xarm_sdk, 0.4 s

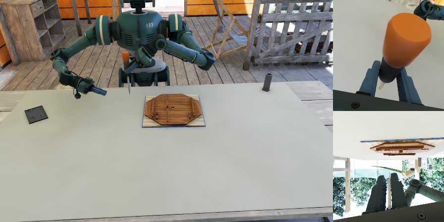R 410 -193 127, 17 92 -36, -97 10 -21, 10. L 433 -53 265, 14 -79 -60, -98 -17 0, 29. Base. Camera 1610 95 793, -83 3 -55, 5 100 -1
right.set_servo_cartesian([410.3, -193.0, 127.0, -149.4, 65.4, -67.3])
right.set_gripper_position(76)
left.set_servo_cartesian([432.7, -53.0, 265.2, 179.8, -52.9, -79.8])
left.set_gripper_position(224)
base.move(0.0, 0.0, 0.0)

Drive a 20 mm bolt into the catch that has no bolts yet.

right.set_servo_cartesian([403.7, -286.5, 118.0, -151.2, 46.0, -63.9])
left.set_servo_cartesian([457.1, 24.8, 258.3, 179.8, -52.9, -80.3])
left.set_gripper_position(1)
base.move(0.1, 0.0, 0.0)
